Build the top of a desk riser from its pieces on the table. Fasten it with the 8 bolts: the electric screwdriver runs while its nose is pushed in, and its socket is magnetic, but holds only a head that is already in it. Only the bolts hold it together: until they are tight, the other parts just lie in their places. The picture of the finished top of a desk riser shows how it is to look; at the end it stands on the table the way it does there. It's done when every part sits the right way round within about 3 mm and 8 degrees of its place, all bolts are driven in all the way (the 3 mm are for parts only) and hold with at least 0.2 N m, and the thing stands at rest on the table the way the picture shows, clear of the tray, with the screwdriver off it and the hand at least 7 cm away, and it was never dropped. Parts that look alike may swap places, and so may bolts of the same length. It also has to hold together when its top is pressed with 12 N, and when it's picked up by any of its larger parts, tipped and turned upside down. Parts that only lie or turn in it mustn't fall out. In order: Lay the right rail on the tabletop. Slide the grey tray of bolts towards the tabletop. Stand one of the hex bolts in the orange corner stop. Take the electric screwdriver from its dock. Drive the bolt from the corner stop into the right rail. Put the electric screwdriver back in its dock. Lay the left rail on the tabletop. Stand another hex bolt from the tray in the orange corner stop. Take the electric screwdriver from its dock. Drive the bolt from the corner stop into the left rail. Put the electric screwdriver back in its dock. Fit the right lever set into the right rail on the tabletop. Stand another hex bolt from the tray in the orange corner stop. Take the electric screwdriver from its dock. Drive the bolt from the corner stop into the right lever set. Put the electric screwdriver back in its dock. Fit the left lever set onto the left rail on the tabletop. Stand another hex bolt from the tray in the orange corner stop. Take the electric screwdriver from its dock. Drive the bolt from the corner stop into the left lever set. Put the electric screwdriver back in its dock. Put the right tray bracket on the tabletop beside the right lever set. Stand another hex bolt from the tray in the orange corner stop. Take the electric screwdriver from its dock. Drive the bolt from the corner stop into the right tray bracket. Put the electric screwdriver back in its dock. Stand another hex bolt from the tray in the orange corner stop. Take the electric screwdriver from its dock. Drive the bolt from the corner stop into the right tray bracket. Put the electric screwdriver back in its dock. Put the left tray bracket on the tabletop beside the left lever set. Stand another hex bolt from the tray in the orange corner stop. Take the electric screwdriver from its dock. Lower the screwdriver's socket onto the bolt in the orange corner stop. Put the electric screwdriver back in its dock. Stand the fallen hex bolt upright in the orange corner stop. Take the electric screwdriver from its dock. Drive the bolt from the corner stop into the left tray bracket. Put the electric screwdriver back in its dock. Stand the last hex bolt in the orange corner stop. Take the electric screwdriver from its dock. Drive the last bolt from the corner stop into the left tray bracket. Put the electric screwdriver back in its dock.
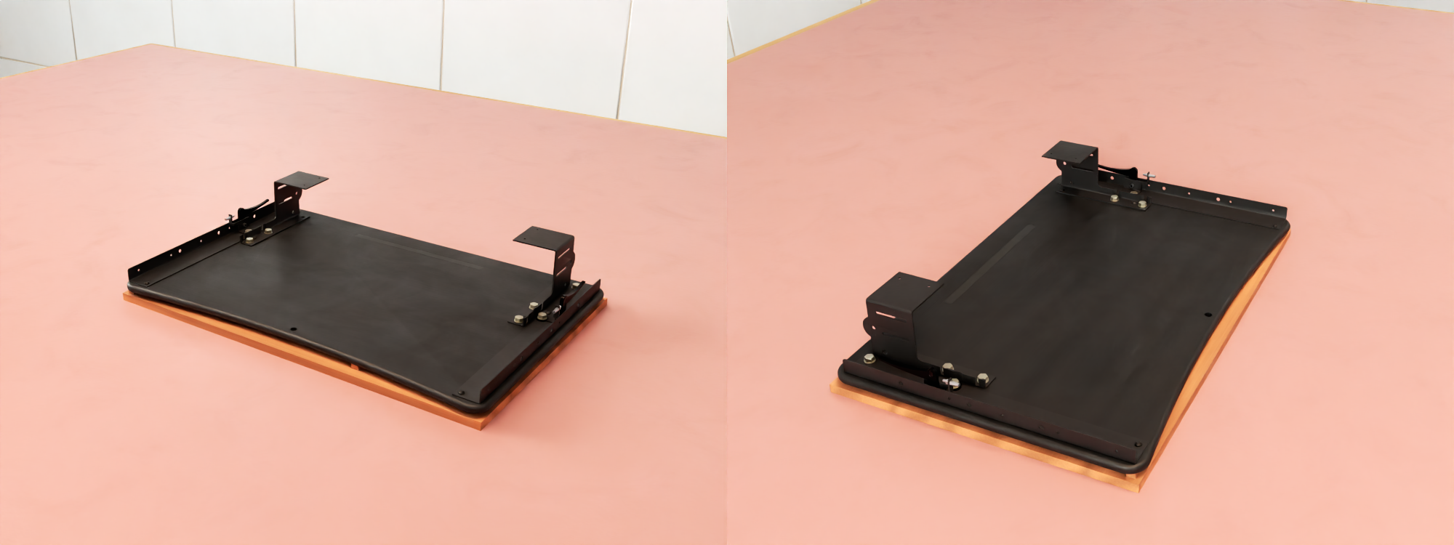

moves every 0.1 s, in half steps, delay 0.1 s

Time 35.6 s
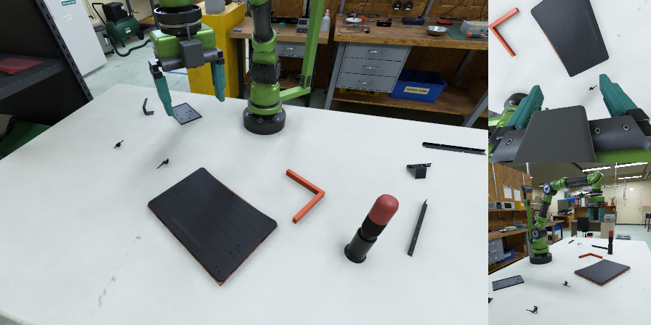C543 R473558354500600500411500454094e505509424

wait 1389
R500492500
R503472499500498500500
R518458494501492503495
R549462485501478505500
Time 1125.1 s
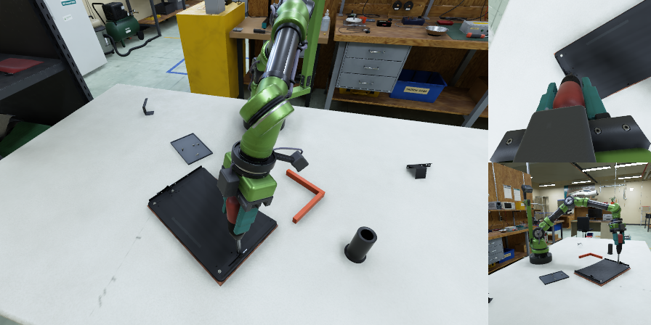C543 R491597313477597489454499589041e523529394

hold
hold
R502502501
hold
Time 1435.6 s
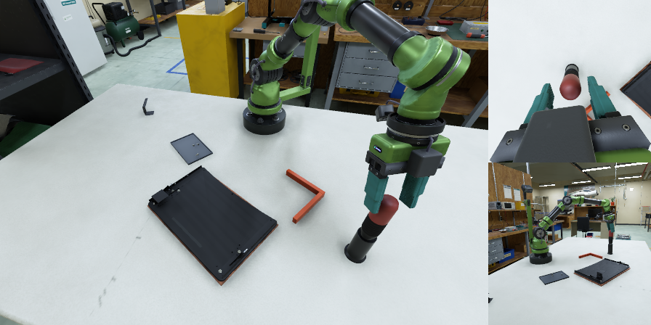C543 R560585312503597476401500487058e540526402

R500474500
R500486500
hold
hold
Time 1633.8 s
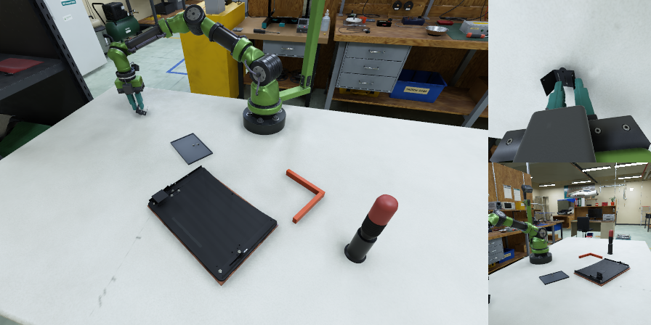C543 R382629477500600500401500486019e456550490

R502510501500500500505
R498512499
R494510499
R489506498
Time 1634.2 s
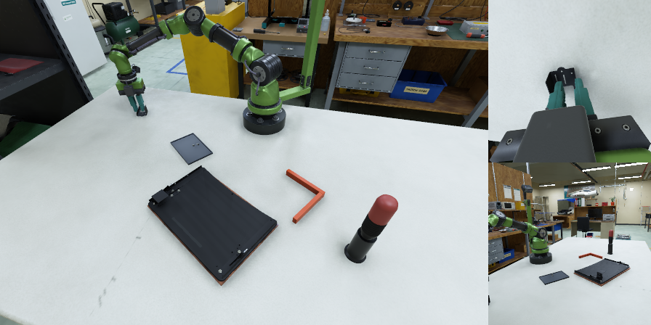C543 R382632477500600500401500486019e456552490

R491498499
R494484499
R497472501500498500504
R500468500
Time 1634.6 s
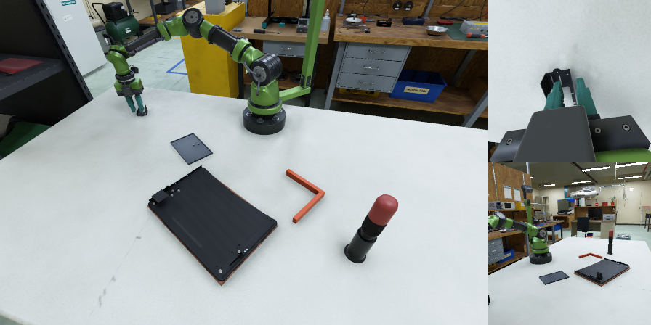C543 R380631477500600500401500487024e454552489

R500468500
R500472500
R500480500
hold
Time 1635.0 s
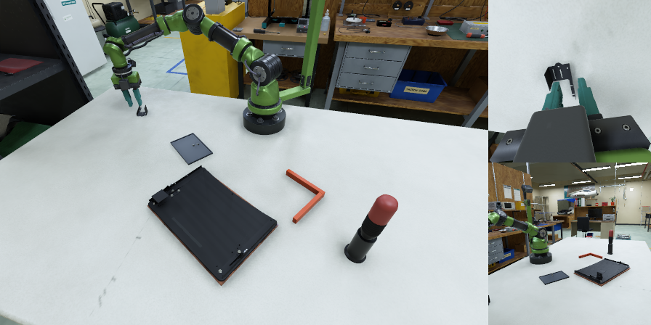C543 R380624477500600500401500486028e455549488

R500498500500500500505
hold
hold
hold
R500500500500500500505
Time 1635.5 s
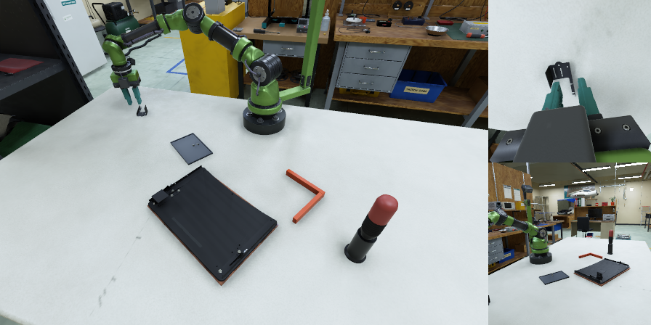C543 R380623477500600500401500486028e456549488

R500500500500500500497
hold
hold
R500500500500500500507
hold
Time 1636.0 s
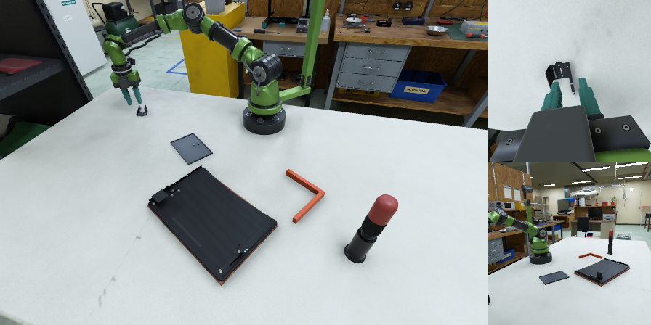C543 R380623477500600500401500486030e456549488

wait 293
R500500500500502500504
R504488512504508500500
R509474527509516501500
R517474553516530500500e520478510
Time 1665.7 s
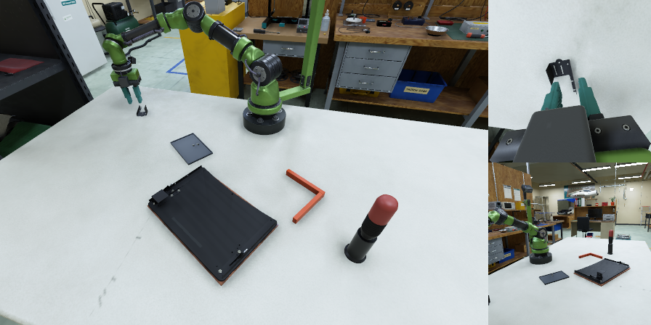C543 R381621478500600503401500490030e456548488

R528482578525546501503e523484521
R533488588527554505500
R534490586525556508504e526482518
R533492581523558512500
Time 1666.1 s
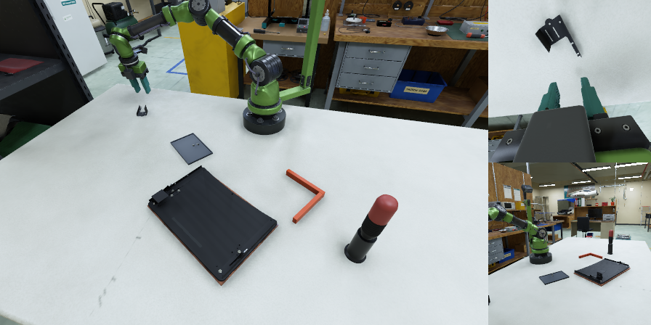C543 R387617495501598520403496525041e461543492

R533494574520558517504
R531498561514556523500
R530504544507554527505
R520508517496552533500
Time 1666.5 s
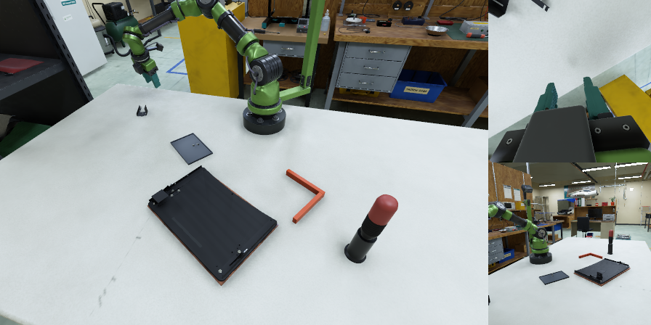C543 R394616510498595532424477561050e468539496

R510510495490550536504e542492530
R500512465482544538500
R491514441472538542503
R486512419463532541500
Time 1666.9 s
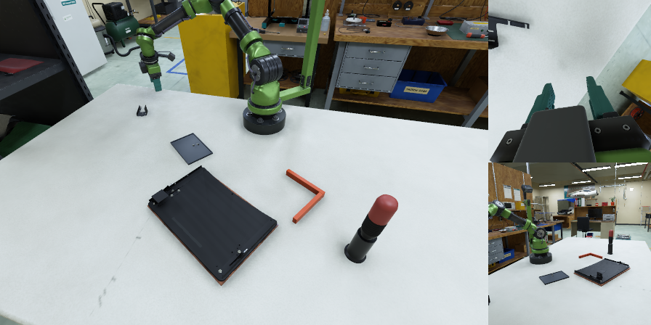C543 R396619506482595526459469586057e477536502

R483508401458526538500
R479500396459520533500
R478496402462516528500
R480510425470510522500
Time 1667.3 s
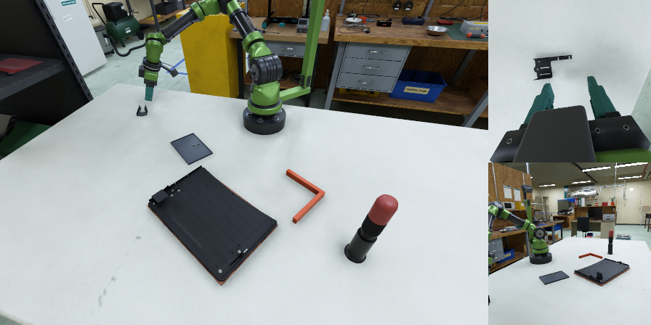C543 R392620485459591503482488598057e483538507

R485526448480506514500
R490532470489502507500
R493530489
R495520497
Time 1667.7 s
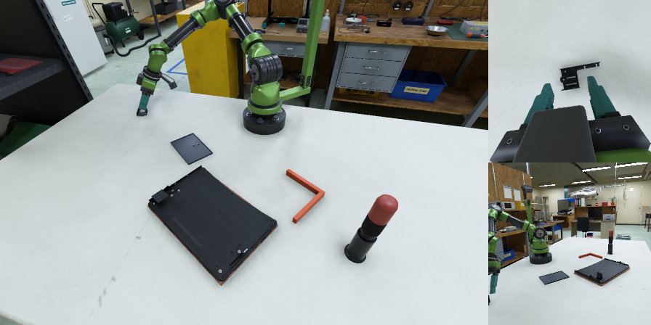C543 R389625475451587493486500599057e481542509

hold
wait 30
R500500500500500500494
R499506502
R497516501
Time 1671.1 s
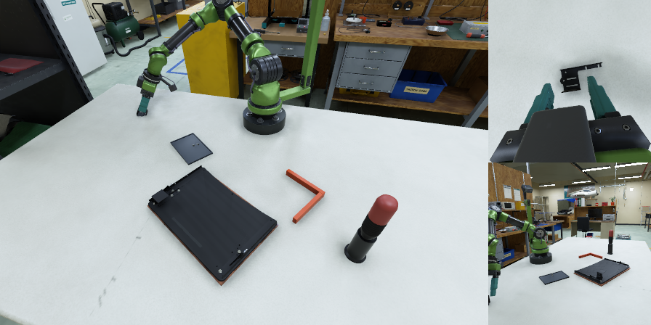C543 R388627475451587493486500599057e480544509

R496522500500502500494
R496522500
R498514499500500500495
R500506500
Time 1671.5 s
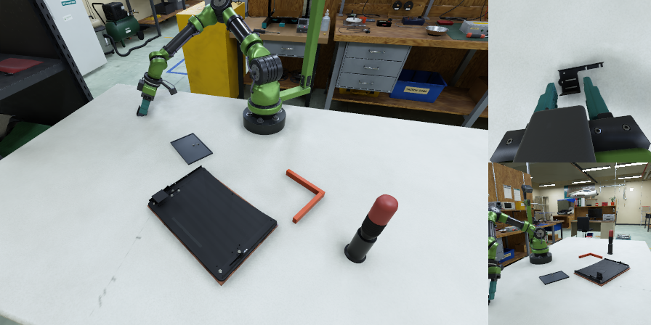C543 R387631475451587494487500599045e478546509

R500502500500500500494
hold
R500500500500500500494
hold
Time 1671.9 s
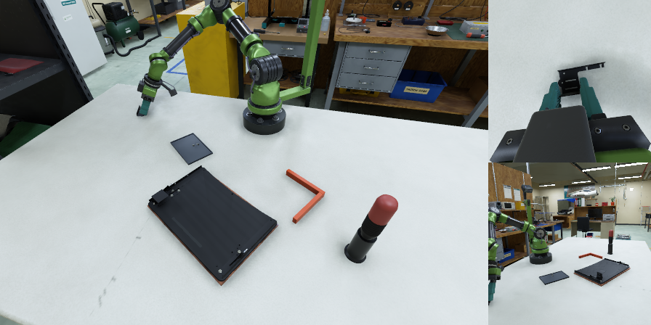C543 R387632475450587494487500599034e478546509

R500500500500500500494
hold
R500500500500500500494
hold
R500490500
R500476500
R500468500
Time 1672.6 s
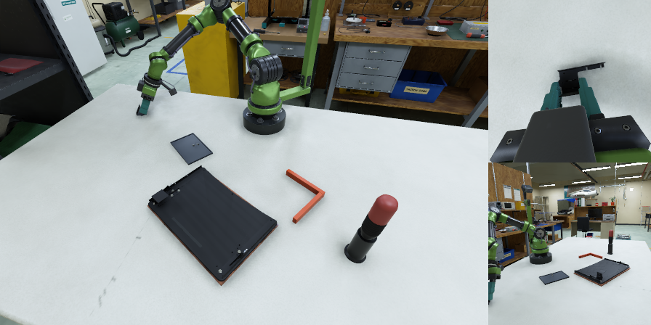C543 R387630475451587494487500599031e478546509

R500468500
R500480500
R500492500
R500498500
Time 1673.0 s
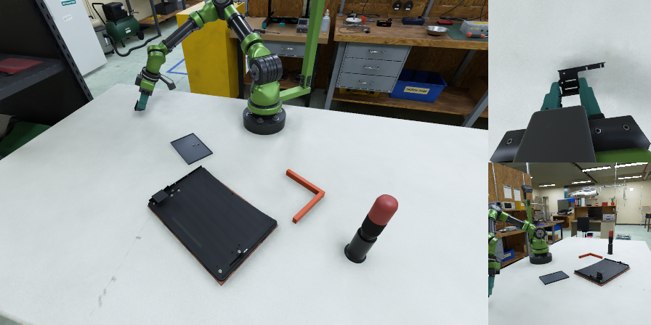C543 R387625475451587494487500599031e480543509

hold
Re497478482
hold
hold
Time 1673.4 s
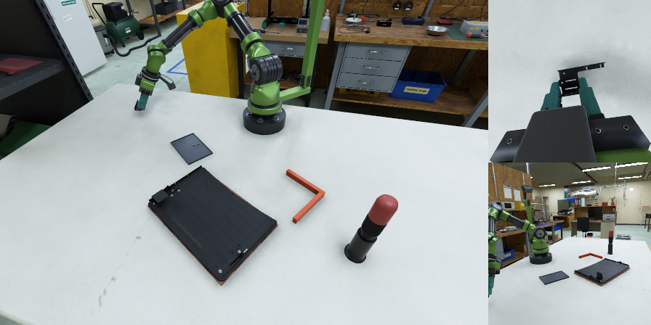C543 R387625475450587494487500599031e480541507

hold
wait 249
R504492498
R513474494499500497500
R526456488497502493500
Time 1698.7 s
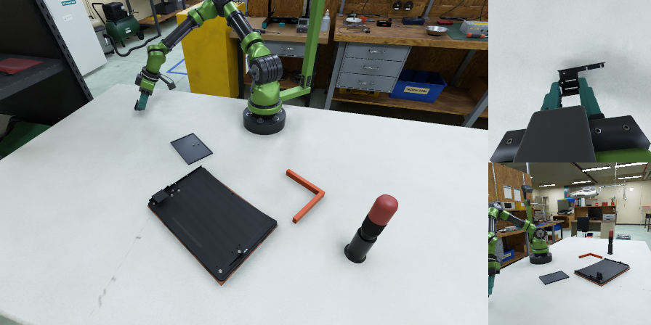C543 R388624475450587494487500599031e480539506

R543440479492504490500
R556430473491506488500
R561426469492506486500
R562426467490506485500
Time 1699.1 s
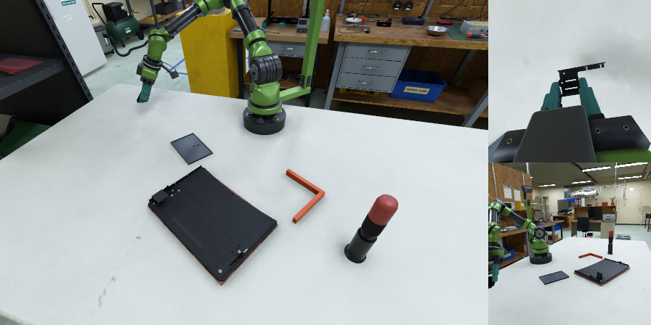C543 R397611471456589491490505599031e488532505

R561426469489506487500
R563426470489506487500e552476492
R565426470490506485500
R565426470490506485500
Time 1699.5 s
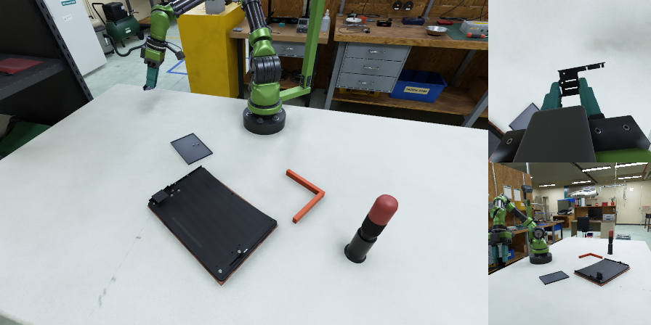C543 R410595464464593487496513599031e500524502

R564426468490506485500
R563424470490506485500
R563424470490506485500e536490491
R565428470490506485500
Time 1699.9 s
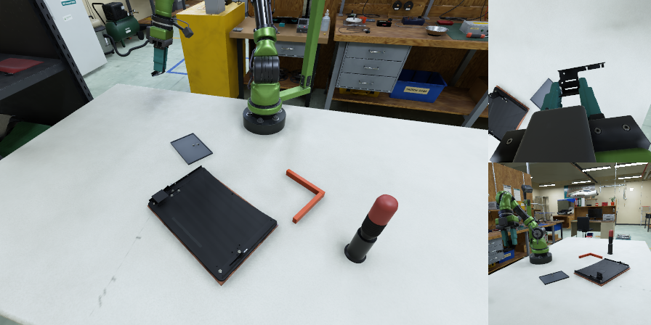C543 R425578457474595482502519598031e511519499

R566428468489506484500
R569428467490506482500
R570428465492506483500
R571434461492508483500e520496491
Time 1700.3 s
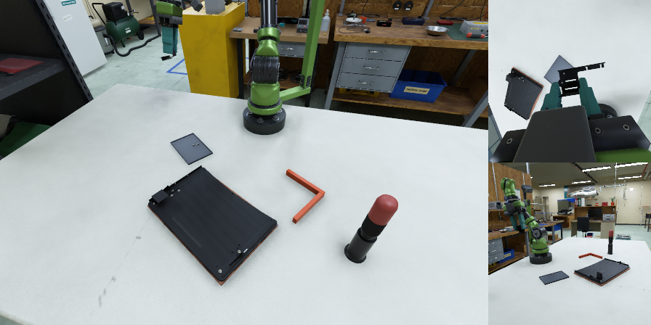C543 R439563450484596476509526596031e519518497

R570444451491508480500
R568456438490508478500
R563474424490510475500
R556492412490510475500
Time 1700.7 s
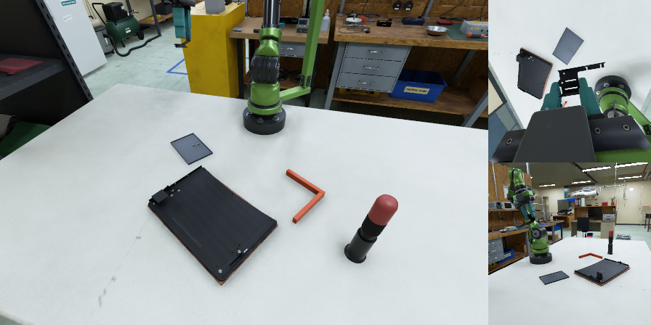C543 R455550439496595470519530594031e522516494

R545508406490510475500
R533522403491510476500
R525534405492508479500
R518542408491508480500
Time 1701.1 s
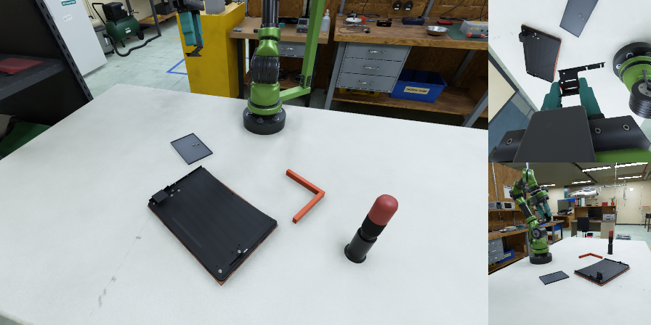C543 R465552419512593464532531590031e519512487

R514546412491508480500
R508548414493508481500
R508550414493508481500
R509552412494508482500
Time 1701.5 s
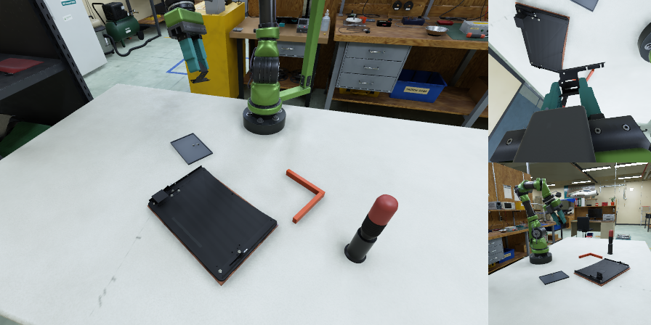C543 R469562399524588459542529586031e514506474

R509554412494506482500
R508554414494506482500
R506552413495508481500
R506552413495508481500
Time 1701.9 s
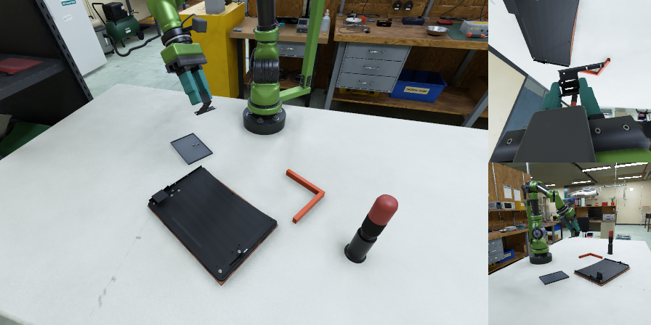C543 R471573380534582454550525583031e511503452

R506552413494506482500
R504552413494506482500
R502554412495506481500
R503556415495506481500
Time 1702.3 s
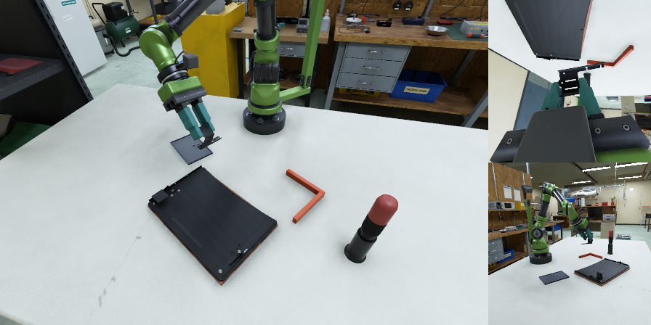C543 R473585361544575450557519580031e509508425

R503556418495506481500
R505554419495506481500
R506554417495506481500
R504554416495506481500
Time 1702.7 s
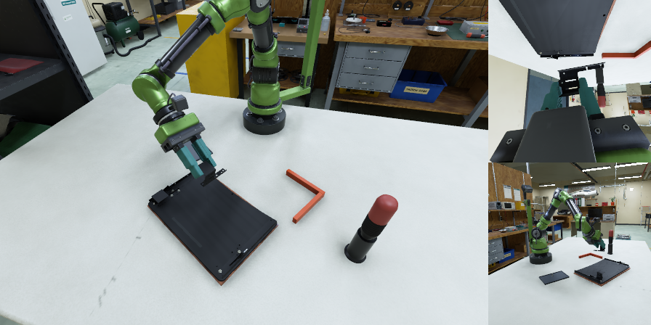C543 R474597342553566447563512577031e503519406

R503552418495506481500e477570437
R504550420494506482500
R502544427496506484500
R501538437497504486500
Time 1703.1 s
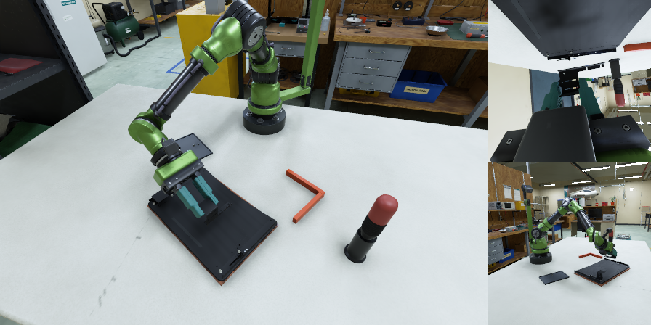C543 R476609324560556443567504574031e497535392

R500534453496504491500
R500530469499504495500
R500530481
R498526492498500499500
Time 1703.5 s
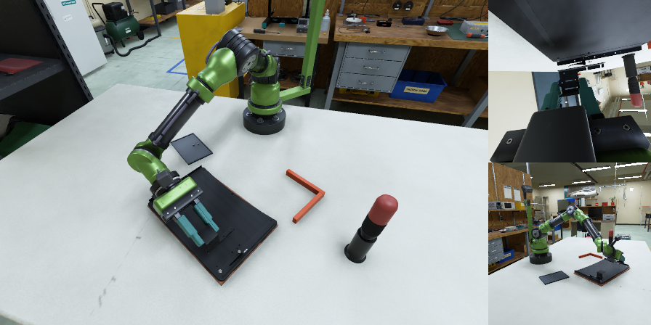C543 R476617314563550440569499572031e493546386

hold
R500502500
hold
R500500500
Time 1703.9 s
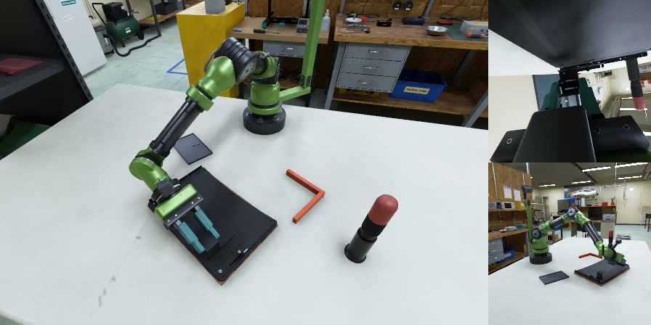C543 R476620313563549440569499572031e492548385

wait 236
R506500494
R514502488
R519502484
R517502484
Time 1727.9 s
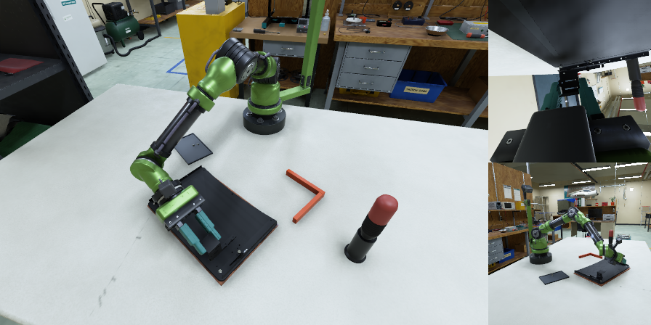C543 R478620311563549440569499572031e493549384

R512506488
R507512492
R504510498
hold
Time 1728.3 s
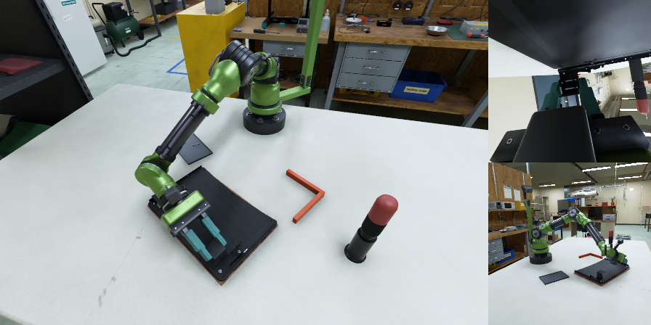C543 R480622309563549440569499572031e495550383

hold
R500500500
Re487496506
hold
hold
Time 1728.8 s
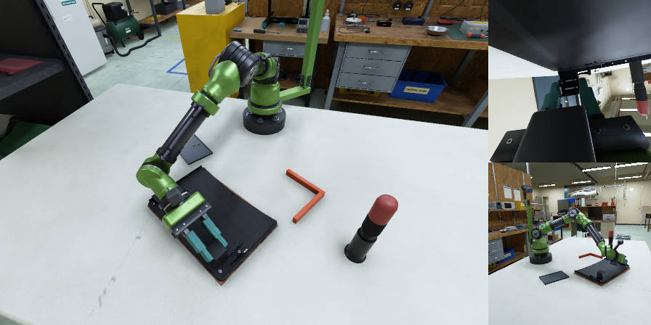C543 R481622309563549440569499572031e494550384

hold
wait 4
R500500500502498501500
R501500498
R501502498
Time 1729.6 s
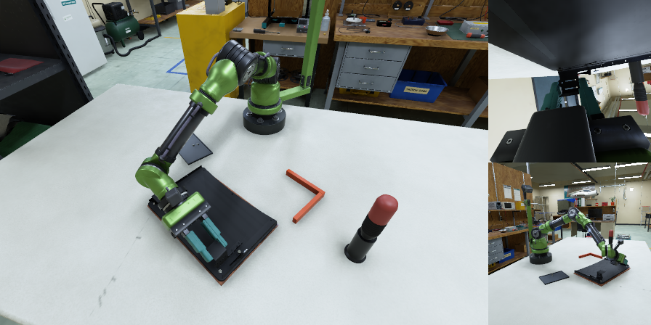C543 R480622309563550441569499573031e493549384

R500506500
R500506500
R500506500
hold
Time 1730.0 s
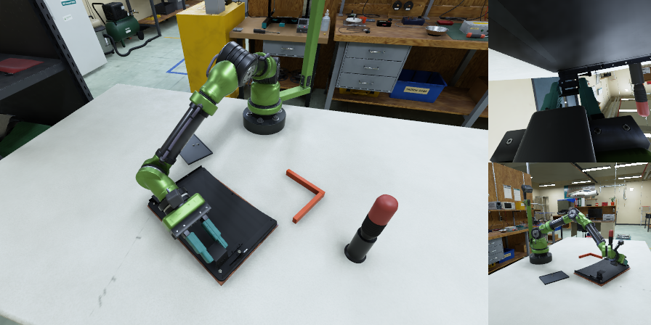C543 R481623308563550441569499573031e493550384

hold
hold
hold
Re488494509
hold
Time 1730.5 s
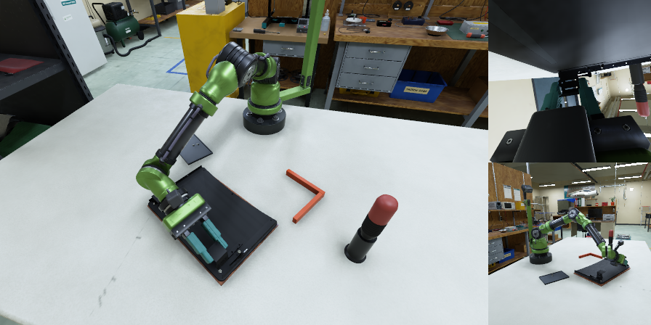C543 R481623308563550441569499573031e493550384

hold
R500502500
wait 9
R500500500502500501514
R500500500502500501507
hold
